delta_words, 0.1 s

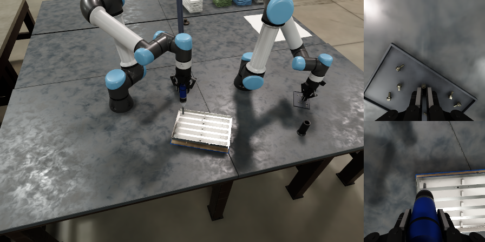R 8 842 986, 0 100 -1, 96 0 -27, 38. L 782 1048 1144, -3 100 -2, 30 -1 -95, 6. Camera 1076, 0 74 67, 100 0 0

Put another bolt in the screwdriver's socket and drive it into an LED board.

R down 2 near 2 tipaway 0 close 37 L down 1 tipaway 0 open 2
